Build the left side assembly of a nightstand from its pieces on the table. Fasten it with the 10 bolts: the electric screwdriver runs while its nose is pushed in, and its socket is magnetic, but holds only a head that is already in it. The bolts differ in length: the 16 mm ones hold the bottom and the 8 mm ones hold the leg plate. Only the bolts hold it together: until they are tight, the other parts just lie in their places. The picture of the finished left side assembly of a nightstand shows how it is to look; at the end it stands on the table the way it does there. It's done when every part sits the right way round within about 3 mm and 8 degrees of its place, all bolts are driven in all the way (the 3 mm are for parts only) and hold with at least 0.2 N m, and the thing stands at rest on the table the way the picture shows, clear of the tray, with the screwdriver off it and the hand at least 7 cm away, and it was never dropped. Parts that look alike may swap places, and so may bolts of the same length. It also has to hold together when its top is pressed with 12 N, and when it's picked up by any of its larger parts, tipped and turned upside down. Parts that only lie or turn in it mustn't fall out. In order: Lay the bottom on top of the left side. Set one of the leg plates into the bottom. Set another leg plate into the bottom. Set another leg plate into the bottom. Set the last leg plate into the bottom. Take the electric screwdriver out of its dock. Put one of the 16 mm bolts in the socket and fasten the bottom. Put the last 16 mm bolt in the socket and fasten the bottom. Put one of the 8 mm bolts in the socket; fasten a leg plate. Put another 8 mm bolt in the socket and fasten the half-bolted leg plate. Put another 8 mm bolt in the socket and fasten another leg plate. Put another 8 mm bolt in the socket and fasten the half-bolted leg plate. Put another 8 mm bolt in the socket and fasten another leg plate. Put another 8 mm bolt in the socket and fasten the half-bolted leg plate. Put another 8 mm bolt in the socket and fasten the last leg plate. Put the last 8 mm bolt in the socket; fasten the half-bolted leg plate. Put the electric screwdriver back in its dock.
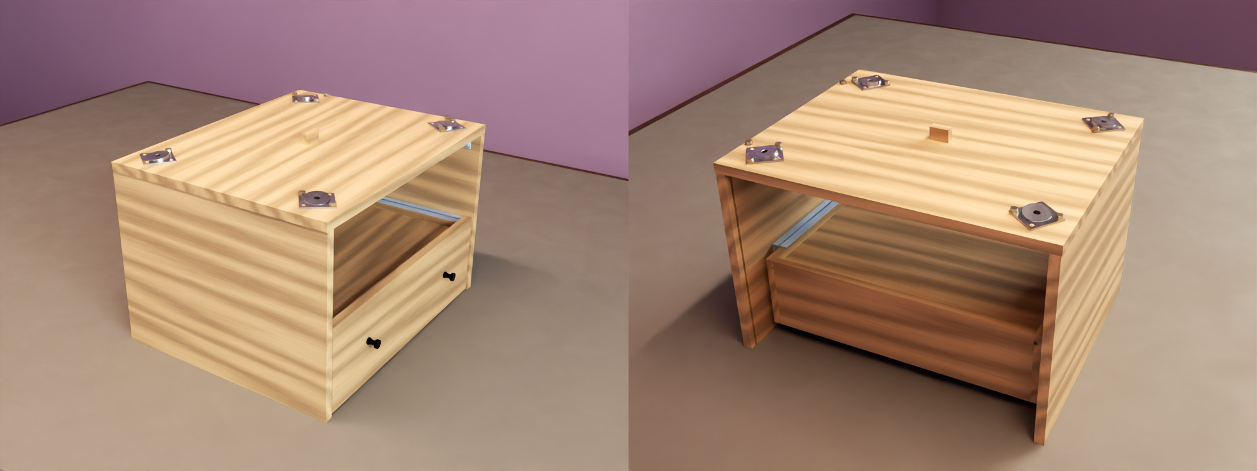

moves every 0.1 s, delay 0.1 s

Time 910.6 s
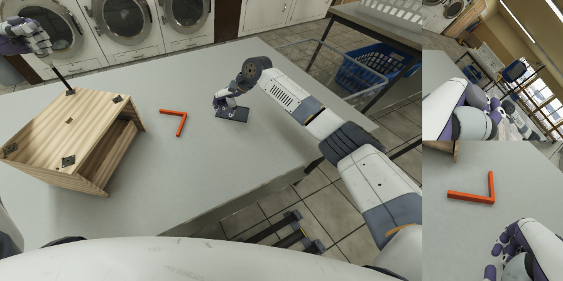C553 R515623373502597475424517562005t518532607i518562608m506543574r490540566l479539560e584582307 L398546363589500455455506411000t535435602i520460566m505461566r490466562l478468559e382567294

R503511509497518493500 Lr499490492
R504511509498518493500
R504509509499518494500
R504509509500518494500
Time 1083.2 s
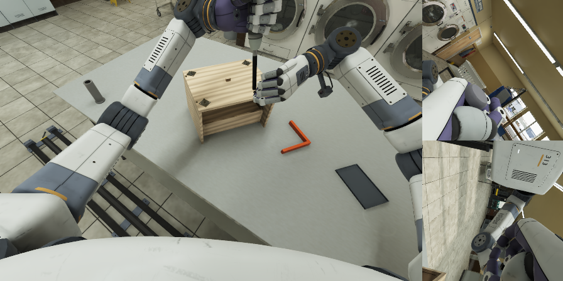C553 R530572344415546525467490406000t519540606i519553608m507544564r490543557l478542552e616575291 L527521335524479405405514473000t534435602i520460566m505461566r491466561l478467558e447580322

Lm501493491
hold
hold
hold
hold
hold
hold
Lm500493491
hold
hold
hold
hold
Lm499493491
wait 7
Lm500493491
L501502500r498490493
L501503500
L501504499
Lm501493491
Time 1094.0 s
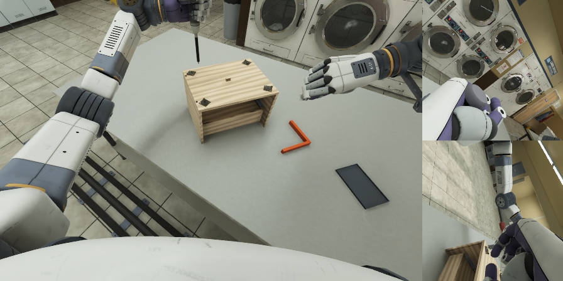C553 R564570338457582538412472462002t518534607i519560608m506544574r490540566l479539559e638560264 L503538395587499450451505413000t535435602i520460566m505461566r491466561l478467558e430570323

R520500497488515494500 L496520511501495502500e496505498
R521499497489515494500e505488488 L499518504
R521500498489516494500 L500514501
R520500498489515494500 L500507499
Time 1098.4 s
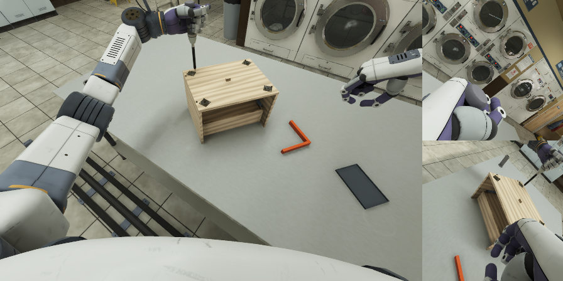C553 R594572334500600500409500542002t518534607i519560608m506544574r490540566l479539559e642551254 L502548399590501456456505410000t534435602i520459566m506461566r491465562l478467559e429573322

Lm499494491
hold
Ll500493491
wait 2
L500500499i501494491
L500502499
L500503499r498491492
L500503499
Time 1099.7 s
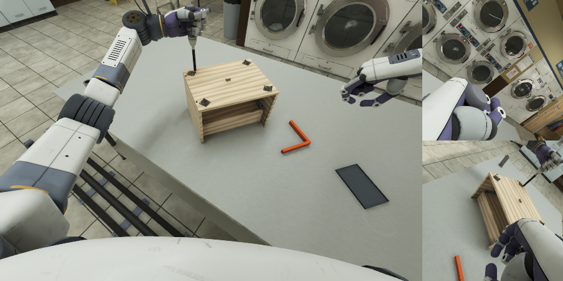C553 R594572334500600500409500542002t518534607i519560608m506544574r490540566l479539559e642551254 L502550399590501456456505410000t534435602i520460566m505461566r490466561l478467559e429574322

L500503500i501494491m501493491r500490492
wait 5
Lt499498498
Lm500493491
hold
hold
L500503499m499493491l500493490
L500506499
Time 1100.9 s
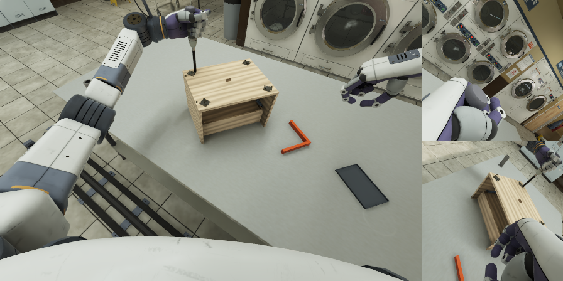C553 R594572334500600500409500542002t518534607i519560608m506544574r490540566l479539559e642551254 L502551399590501456456505410000t534434601i520460566m506461566r491466561l478467559e429574322

L500508500
L500509501
L500509501t500498499r499490493
L500509501
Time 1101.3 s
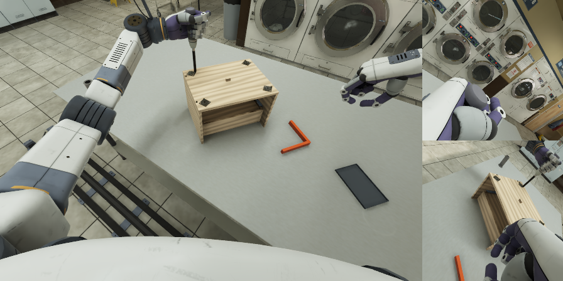C553 R594572334500600500409500542002t518534607i519560608m506544574r490540566l479539559e642551255 L502552399590502456456506411000t534434601i520460566m505461566r491466561l478467558e429575322

L499508502
Lt499498500l501492491
L499508503
Lt499498499
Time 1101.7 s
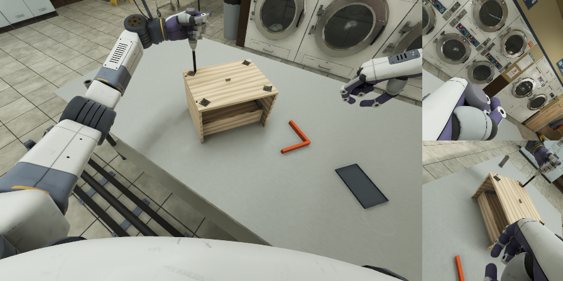C553 R594572334500600500409500542002t518534607i519560608m506544574r490540566l479539559e642551255 L502552399590503456456506411000t535435602i520460566m505461566r491466562l478467558e429575322

L499508502r498491492
Lm500493491l501493491
Ll500493491
L499508503
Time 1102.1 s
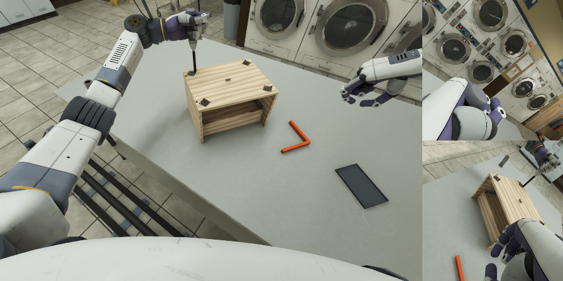C553 R594572334500600500409500542002t518534607i519560608m506544574r490540566l479539559e642551255 L502552399590503456456506411000t534435602i520460566m505461566r490466561l478467559e429575322

Ll499491490
hold
R500501502 L499508502
L499508502r499490493
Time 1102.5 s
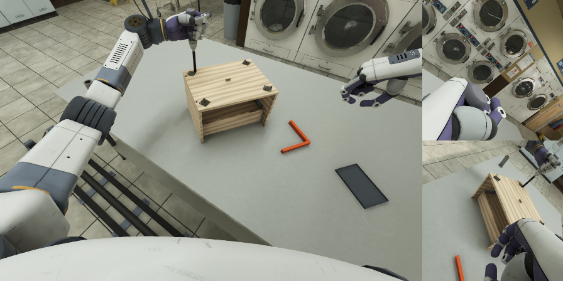C553 R594572334500600500409500542002t518534607i519560608m506544574r490540566l479539559e642551255 L502552399590502456456506411000t534435602i520460566m505461566r490466561l478467558e429575322

hold
Lt499498498
L499508502l501491490
Ll500492490
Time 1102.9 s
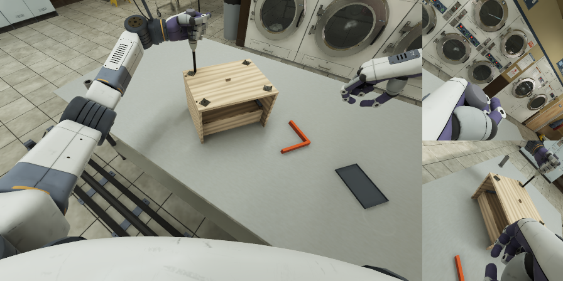C553 R594572334500600500409500542002t518534607i519560608m506544574r490540566l479539559e642551255 L502553399590502456456506411000t534435602i520460566m505461566r490466562l478467558e429575322

L499508502
Lr500491492
hold
L499508502
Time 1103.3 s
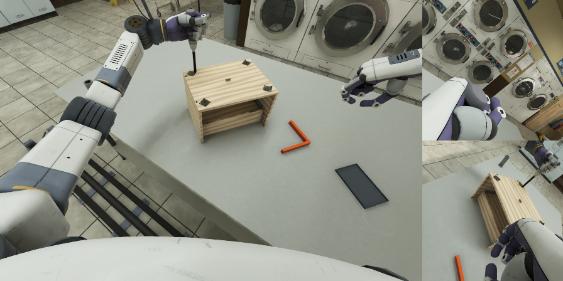C553 R594572334500600500409500542002t518534607i519560608m506544574r490540566l479539559e642551255 L502553399590503456456506411000t534434601i520460566m505461566r490466561l478467558e429576322

hold
L499508502
hold
hold
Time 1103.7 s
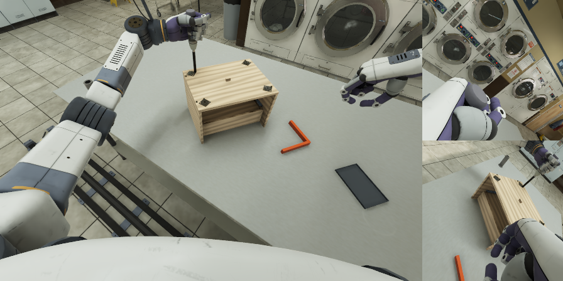C553 R594572334500600500409500542002t518534607i519560608m506544574r490540566l479539559e642551255 L502553399590502456456506410000t534435602i520460566m505461566r491466561l478467558e429576322

Lr499491493
Lm500493491
hold
hold
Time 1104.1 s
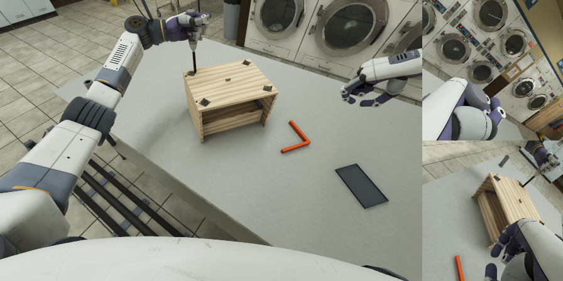C553 R594572334500600500409500542002t518534607i519560608m506544574r490540566l479539559e642551255 L502553399590503456456506411000t534435602i520460566m506461566r490466561l478467558e429576322

Lr498491492
hold
hold
Lt500499499
hold
hold
hold
Lr499490493
hold
Li500493491
Lt499498500
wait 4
Lt500498498
hold
Lr500491492l501491490
hold
hold
Li501494491
Ll500493490
Lr499491492
hold
L499502503
L499494503
L496482503498498499500
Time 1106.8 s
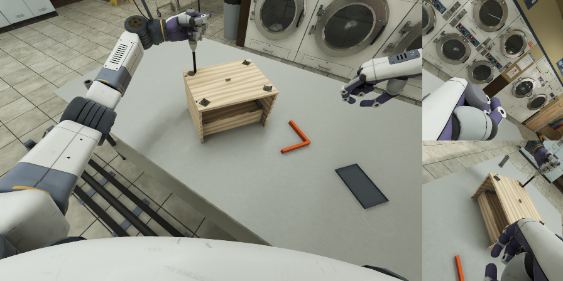C553 R594572334500600500409500542002t518534607i519560608m506544574r490540566l479539559e642551255 L502552399590503456456506411000t535435602i520460566m506461566r491466561l478467558e429575322

L492470503499496499500
L480466505500492500500r498490493
L469475509500487501500
L461489514500483501500e468501489
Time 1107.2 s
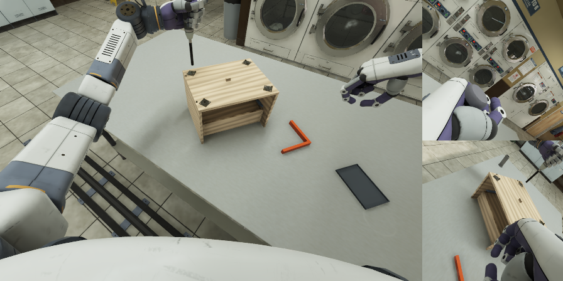C553 R594572334500600500409500542002t518534607i519560608m506544574r490540566l479539559e642551254 L498543400592501461461505408000t535435602i520460566m505461566r491466561l478467558e426572321

L460500516500482500500
L461515515500483500500
L465524513500484500500
L468531511500485501500t499498498
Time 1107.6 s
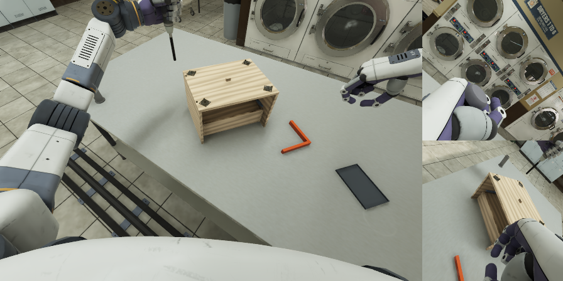C553 R594572334500600500409500542002t518534607i519560608m506544574r490540566l479539559e642551254 L484541406598501481481504402000t535435602i520460566m505461566r490466561l478467558e414575316

L471531510500487501500r499491492
L478525508500490500500e488512487
L486516505500493500500t499498499
L494507502r500490493
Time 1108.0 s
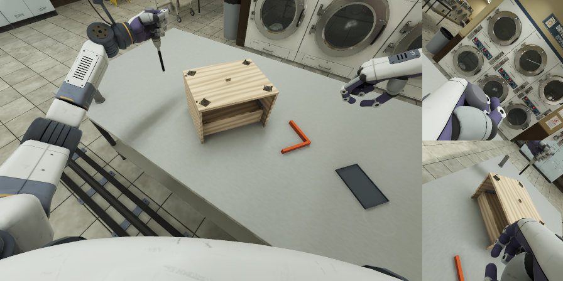C553 R594572334500600500409500542002t518534607i519560608m506544574r490540566l479539559e642551254 L470554412600501503503504400000t534434601i520460566m505461566r490466561l478467558e407582310

hold
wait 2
Lt499498499
hold
B501502501
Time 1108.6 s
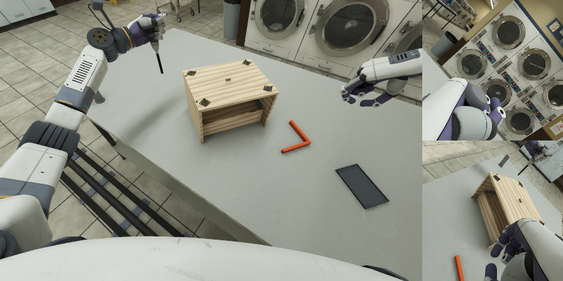C553 R594572334500600500409500542002t518534607i519560608m506544574r490540566l479539559e642551254 L469556413600501506506504400000t534435602i520460566m505461566r491466561l478467558e406583309

Ll500492491 B505509508
L499500500 B511520518
B519533529
Lt500498499r499491492 B526543538
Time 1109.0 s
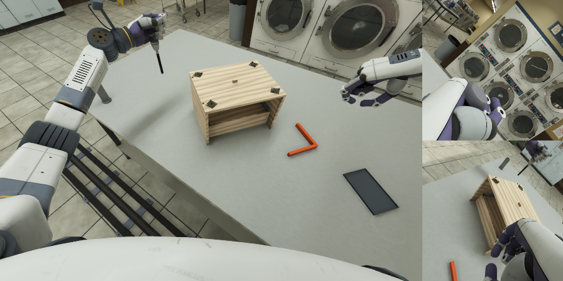C553 R594573334500600500409500542002t518534607i519560608m506544574r490540566l479539559e640551255 L469556413600501506506505400000t534435602i520460566m505461566r491466561l478467558e405583310

B531549545
B534551548
B536549548
B535544544
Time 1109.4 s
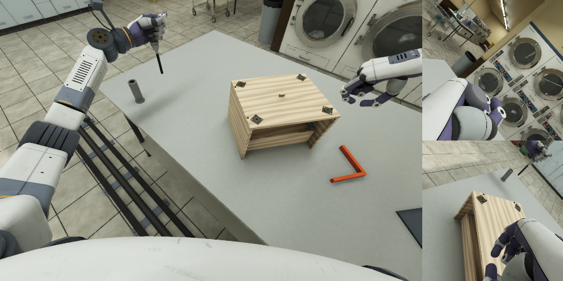C553 R594572334500600500409500542002t518534607i519560608m506544574r490540566l479539559e645551249 L469557413600501506506504400000t535435602i520460566m505461566r491466561l478467558e410583308

B530537537
R502500498500500500500 B524527528
B515516517
Lr498490493
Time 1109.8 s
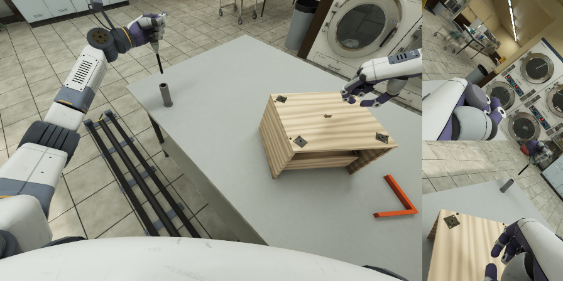C554 R594572333501600499409501542002t518534607i519560608m506544574r490540566l479539559e643551253 L469557413600501506506504400000t535435602i520460566m505461566r491466561l478467558e408583308

hold
hold
hold
hold
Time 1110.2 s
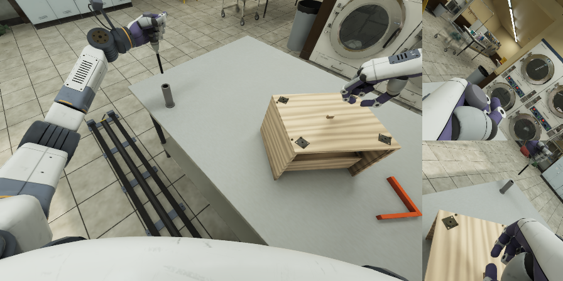C553 R594572334500600500409500542002t518534607i519560608m506544574r490540566l479539559e641551255 L469556413600501506506504400000t535435602i520460566m505461566r490466561l478467558e406583310

hold
Lr499491493
hold
hold
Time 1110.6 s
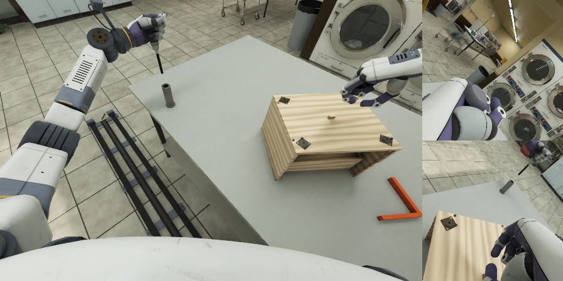C553 R594572334501600500409501542002t518534607i519560608m506544574r490540566l479539559e642551254 L469556413600501506506504400000t535435602i520460566m505461566r490466561l478467558e406583309

Lr500490492
hold
hold
hold
hold
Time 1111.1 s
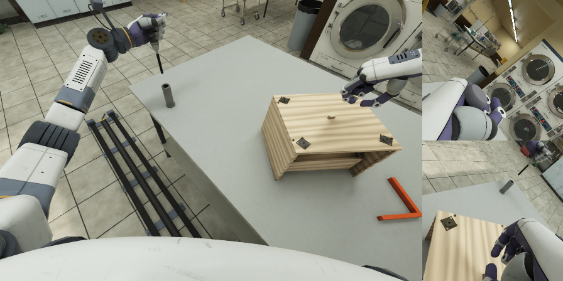C553 R594572334501600500409501542002t518534607i519560608m506544574r490540566l479539559e642551254 L469556413600501506506504400000t535435602i520460566m505461566r491466561l478467558e406583309

hold
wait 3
L500501500
L500507500
L499514500
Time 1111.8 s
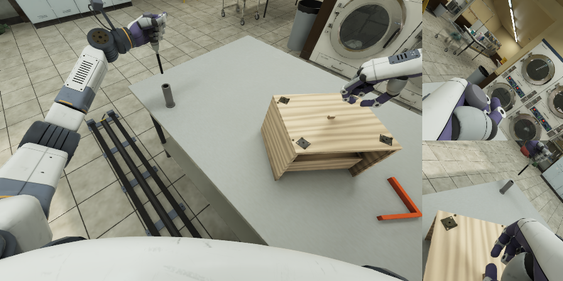C553 R594572334501600500409501542002t518534607i519560608m506544574r490540566l479539559e642551254 L469557413600501506506504400000t535435602i520460566m505461566r491466561l478467558e406583309

L499522501
L500525501
L501523500r499491493
L500515500
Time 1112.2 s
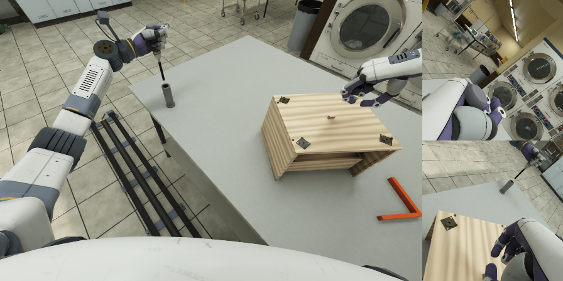C553 R594572334501600500409501542002t518534607i519560608m506544574r490540566l479539559e642551254 L469565413600501506506504400000t535435602i520460566m505461566r491466561l478467558e408587308

L500507500
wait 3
Lm500494491
Lt499498498r498491493
hold
Li501493491
hold
hold
Lt499499499r499490493
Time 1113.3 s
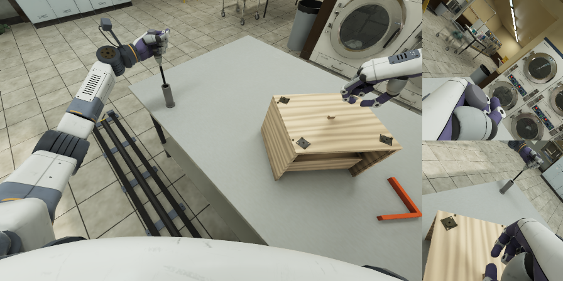C553 R594572334501600500409501542002t518534607i519560608m506544574r490540566l479539559e642551254 L469569413600501506506504400000t534434601i520460566m505461566r490466561l478467558e410589307

hold
Lt499499500r500490493
Ll500493491
hold
hold
Lt500498499r499491492
hold
hold
hold
hold
hold
Ll501492491
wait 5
L500503499t499497498
L501510499
L501519499
L501528499
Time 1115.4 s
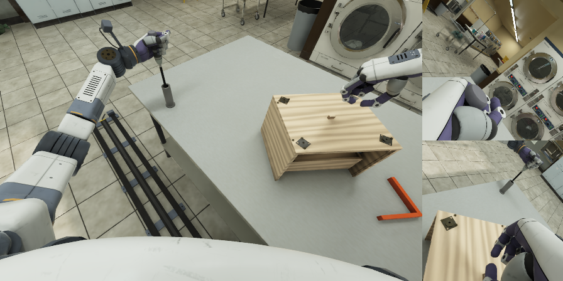C553 R594572334501600500409501542002t518534607i519560608m506544574r490540566l479539559e642551254 L469571413600501506506504400000t534434602i520460566m505461566r491466561l478467558e410590307

L500533500r499490493
L500535500
L500533500l500493491
L501532499e510509498
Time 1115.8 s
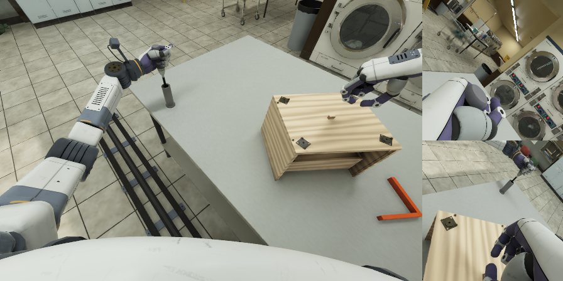C553 R594572334501600500409501542002t518534607i519560608m506544574r490540566l479539559e642551254 L469584413600501506506504400000t534434602i520460566m505461566r491466561l478467558e414595305

L501528500t499498499
L501522500
L500515500
L500511500
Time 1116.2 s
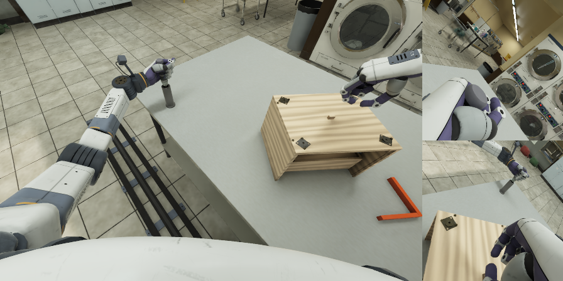C553 R594572334501600500409501542002t518534607i519560608m506544574r490540566l479539559e642551254 L469596413600501506506504400000t534435602i520460566m505461566r491466561l478467558e418599305

L500507500
hold
hold
hold
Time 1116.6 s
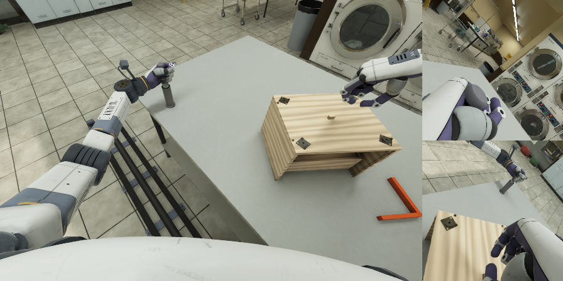C553 R594572334501600500409501542002t518534607i519560608m506544574r490540566l479539559e642551254 L469599413600501506506504400000t534435602i520460566m505461566r491466561l478467558e420599305

hold
Lt500498498
Lt500500499i500499499m500499499r500499499l500497497
Lt500504504i500503507m500500501
Lt498517515i500502531m500501514r500501507l500497499
Lt493546524i501477554m499479546r499491537l501499515
Lt484560518i502443552m499450555r497460557l498482541
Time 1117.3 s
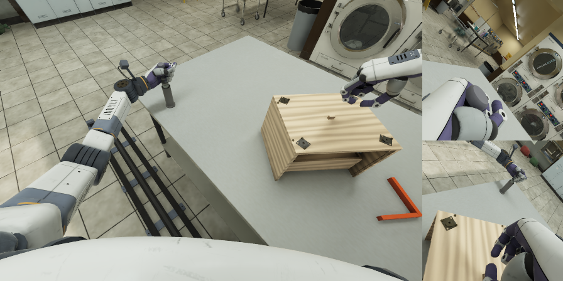C553 R594572334501600500409501542002t518534607i519560608m506544574r490540566l479539559e642551254 L469599413600501506506504400000t535438605i520462570m505462568r491467563l477468560e420599305

Lt485550507i502440528m499439540r495431548l494446545
Lt488534497i500458502m499453513r497443522l494435526
Lt493517496i499481496r502471502l495449501
Lm500490498r501486497l501477492
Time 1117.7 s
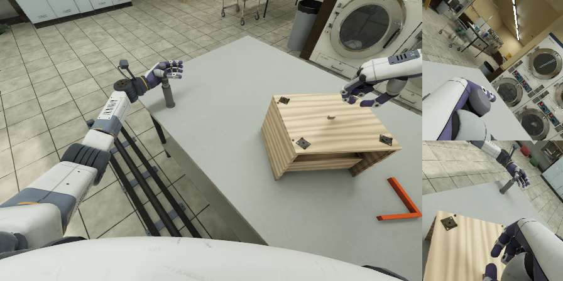C553 R594572334501600500409501542002t518534607i519560608m506544574r490540566l479539559e642551254 L469599413600501506506504400085t519504626i522403627m504404627r486407624l471419610e420599305

Lm500495499l501491495
hold
Ll500496498
hold
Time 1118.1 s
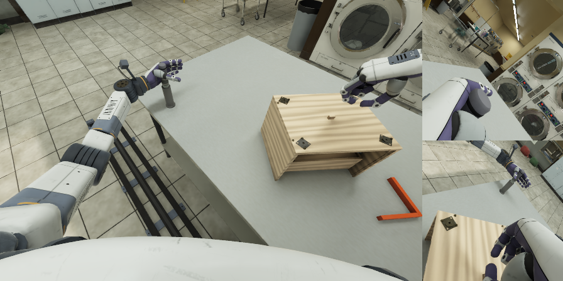C553 R594572334501600500409501542002t518534607i519560608m506544574r490540566l479539559e642551254 L469599413600501506506504400096t515512623i521394624m504394625r487394621l472399604e420599305

hold
hold
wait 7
Rt500497500i499503500 L501500499
R500495500t500492500i499508500 L496500499
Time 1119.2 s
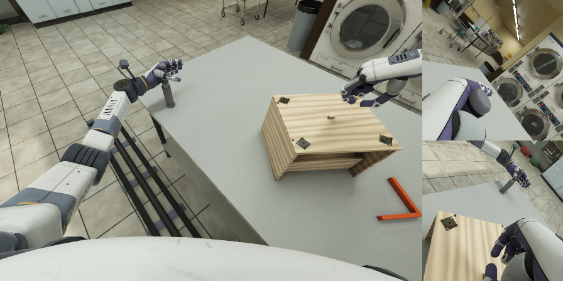C553 R594572334501600500409501542002t518534607i518560608m506544574r490540566l479539559e642551254 L469599413600502506506504400096t515512623i521394624m504394625r487393621l472396602e420599305

R500489500t500497500i499503500 L488500499
R500480500t499489500i499512499 L474499499
R500474500t499490501i499510499 L461499498e483493498
R500474500t499491501 L462488498
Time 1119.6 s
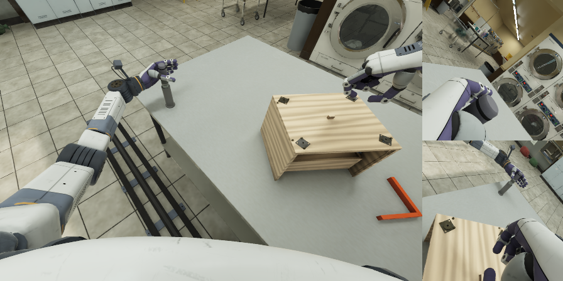C553 R594567334500600500409500542017t517525607i517570608m506544575r490540566l479539559e641550256 L461599413600501506506504400096t515512623i521394624m504394625r487393621l472395602e417599304

R500481500t499496500 L472474498
R500490500 L486458499501500500500
L496450499
L500449500e485482502
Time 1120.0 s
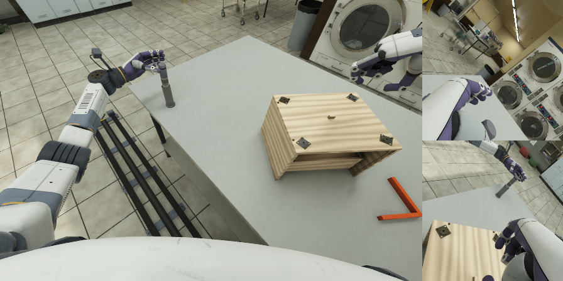C553 R594560334500600500409501542026t516519607i517575607m506544575r490540566l479539559e641548259 L451586412600501506506505400096t515512623i521394624m504394625r487393621l472395602e410594304

R500500500 L500452501
L499463501
L500475501
L500487500
